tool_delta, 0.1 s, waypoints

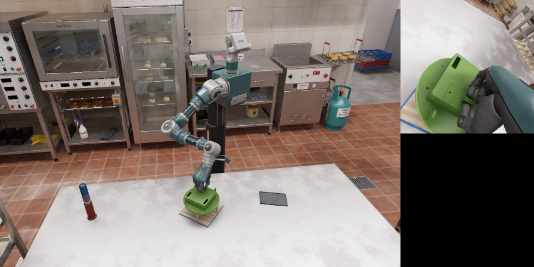R 0 955 1069, -1 100 -1, -54 -2 -84, 6, tips 18 32 106, 18 62 107, 6 43 74, -10 40 66, -21 39 59. Base. Camera 1069, -1 50 87, 100 2 0

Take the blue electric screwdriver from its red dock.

R501500483499500500499t500501500i500500500m500500500r500500500l500500500 B500500500
